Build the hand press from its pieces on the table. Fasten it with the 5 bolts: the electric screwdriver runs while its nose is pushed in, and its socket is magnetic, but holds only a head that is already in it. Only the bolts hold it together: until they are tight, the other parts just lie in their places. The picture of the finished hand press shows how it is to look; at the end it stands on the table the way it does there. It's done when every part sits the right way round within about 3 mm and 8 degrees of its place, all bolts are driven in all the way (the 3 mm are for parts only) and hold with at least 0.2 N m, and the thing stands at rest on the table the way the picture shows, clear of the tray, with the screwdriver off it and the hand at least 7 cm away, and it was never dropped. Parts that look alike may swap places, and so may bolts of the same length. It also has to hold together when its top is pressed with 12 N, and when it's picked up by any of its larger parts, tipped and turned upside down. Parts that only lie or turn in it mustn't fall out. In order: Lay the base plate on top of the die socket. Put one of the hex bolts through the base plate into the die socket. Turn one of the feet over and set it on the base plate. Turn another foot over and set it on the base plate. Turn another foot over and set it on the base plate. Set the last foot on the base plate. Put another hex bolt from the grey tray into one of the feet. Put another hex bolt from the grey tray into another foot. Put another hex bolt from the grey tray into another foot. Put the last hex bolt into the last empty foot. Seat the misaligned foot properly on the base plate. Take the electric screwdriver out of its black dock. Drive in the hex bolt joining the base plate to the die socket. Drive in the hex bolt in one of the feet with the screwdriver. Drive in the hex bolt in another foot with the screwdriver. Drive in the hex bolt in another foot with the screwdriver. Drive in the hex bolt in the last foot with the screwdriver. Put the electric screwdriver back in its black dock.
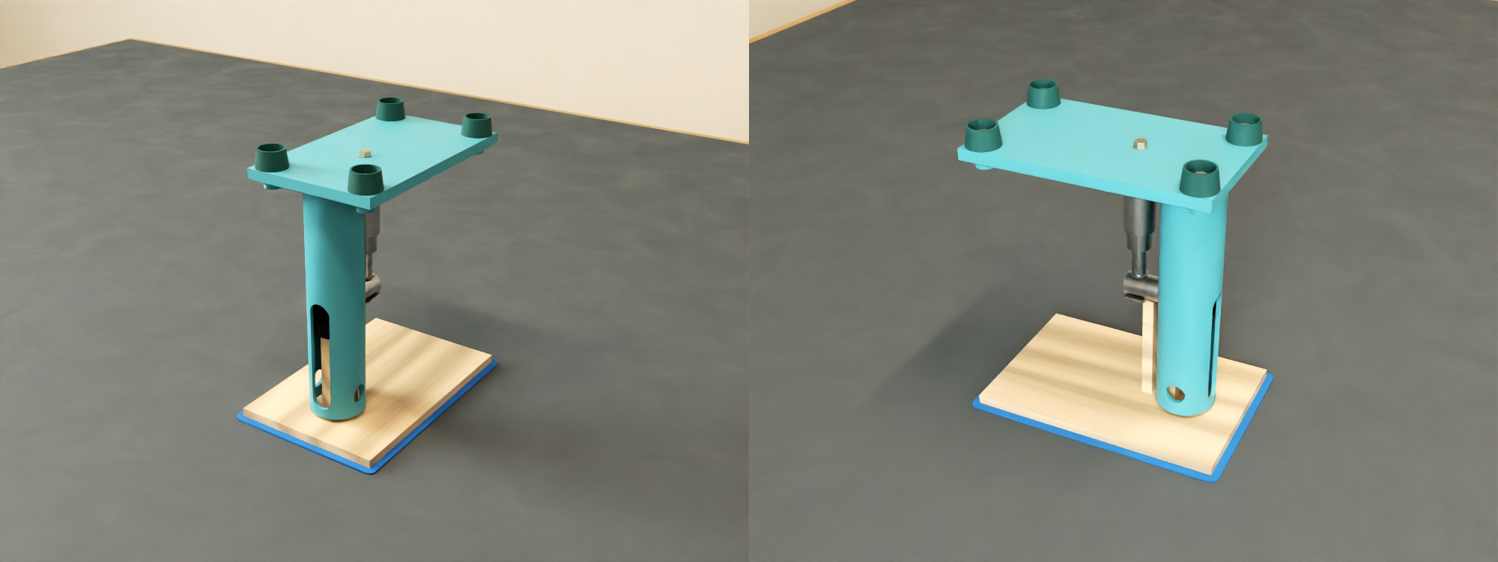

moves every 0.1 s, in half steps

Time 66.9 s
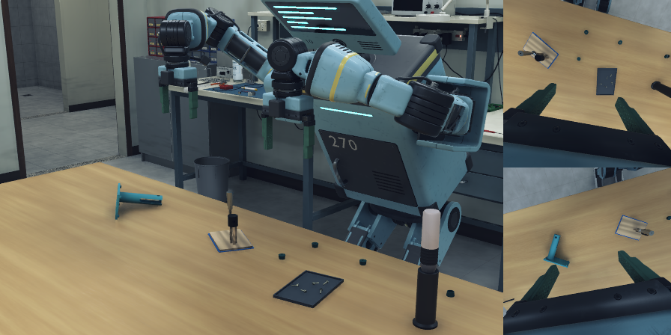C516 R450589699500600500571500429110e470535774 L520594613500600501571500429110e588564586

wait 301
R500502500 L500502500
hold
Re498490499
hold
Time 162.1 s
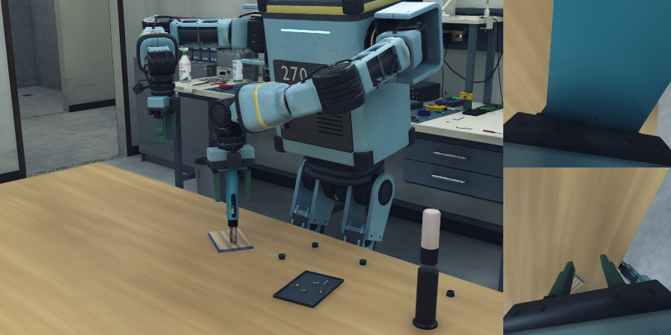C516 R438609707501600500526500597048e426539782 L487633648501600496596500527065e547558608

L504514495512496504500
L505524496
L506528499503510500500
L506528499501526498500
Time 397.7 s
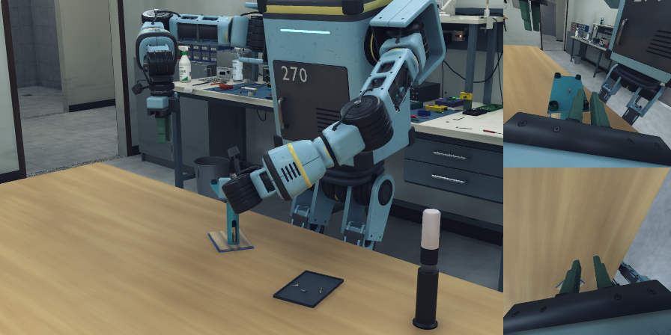C516 R438609707500600500526500597024e426535780 L494622648499519598600501500013e562576606

L500474464500500500504
L501468443496500499500
L506466426491502498500e495462484
L519474416483504499500
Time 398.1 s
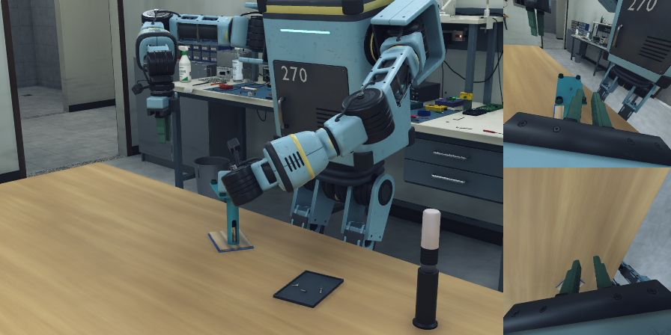C516 R438609707500600500526500597024e426535780 L495615637500522597600500500017e562570603

L535488411474506500503
L547500413466508502500
L555510416460508502503
L559520420458508503500
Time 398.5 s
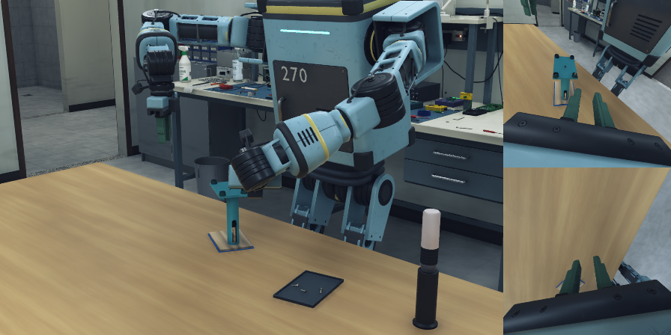C516 R438609707500600500526500597024e426535780 L504614618504545589600501495023e568561598

L564528420455510503500e551454473
L566536424452510503500
L566540427452510506505
L565546429452510506500
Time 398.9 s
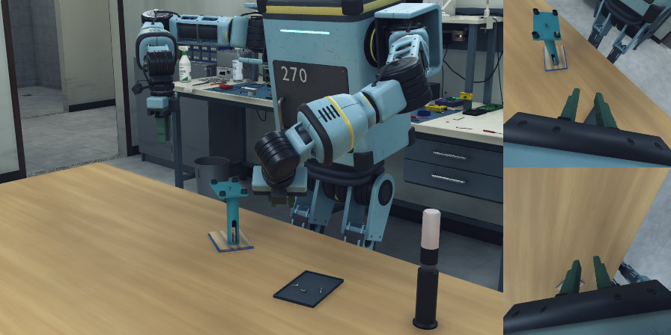C516 R438609707500600500526500597024e426535780 L518622601508573568599501488028e580553592

L564550430455508506500
L560558438458508505500e555484491
L557566443460508507500
L547578453465506506500
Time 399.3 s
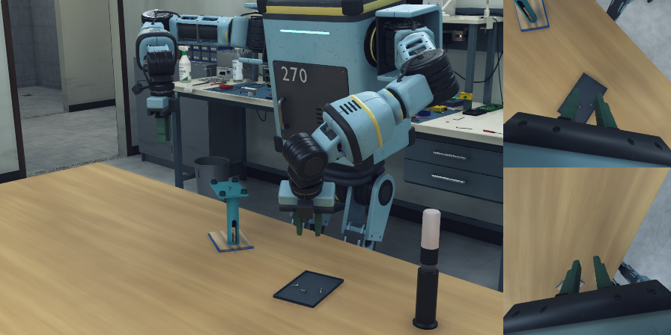C516 R438609707500600500526500597024e426535780 L532634588507591541598500482028e592550590

L535586464472504506500
L519586479482504504500
L507576490
L501560498497500500500
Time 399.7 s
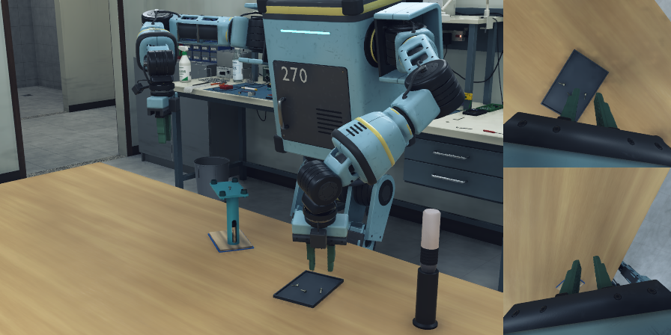C516 R438609707500600500526500597024e426535780 L537652582506596528598500479028e593557591

L500540500
L500520500
Le493498502
hold
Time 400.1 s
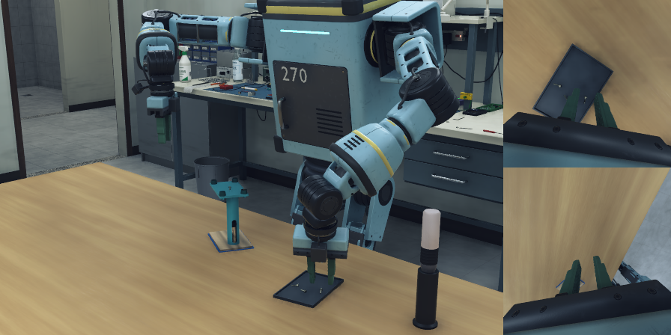C516 R438609707500600500526500597024e426535780 L537658583506596528598500479028e591560592

L498498499
hold
hold
hold
hold
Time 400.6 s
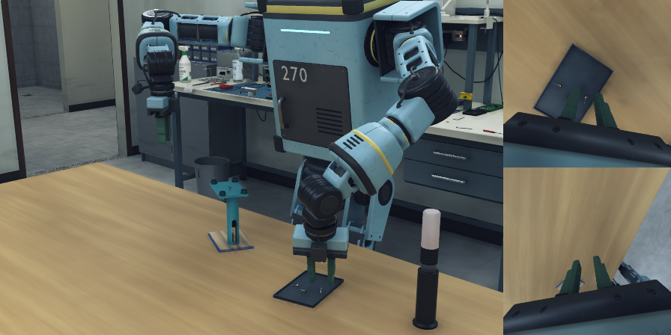C516 R438609707500600500526500597024e426535780 L537658582506596528598500479028e591559592

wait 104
L500500500500500500494
L500502500
L500504500500500500493
L500506500
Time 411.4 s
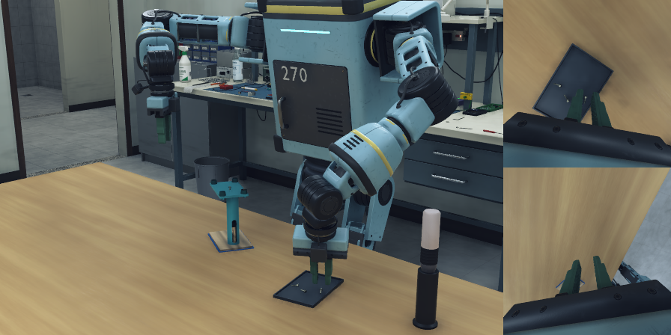C516 R438609707500600500526500597024e426535780 L537658582506596528598500479015e591559592

L498506499500502500494
L500506500
L500506500
L501508498
